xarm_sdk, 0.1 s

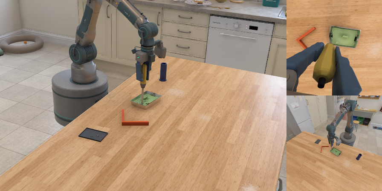R 495 -122 176, -3 0 -100, 33 94 0, 30. Base. Camera 1198 -1686 914, -37 82 -44, 90 43 3
arm.set_servo_cartesian([494.9, -122.2, 176.0, -179.8, -1.4, 160.4])
arm.set_gripper_position(286)
base.move(0.0, 0.0, 0.0)

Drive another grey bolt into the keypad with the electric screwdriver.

arm.set_servo_cartesian([494.7, -120.9, 175.8, -179.9, -1.3, 160.4])
arm.set_gripper_position(194)
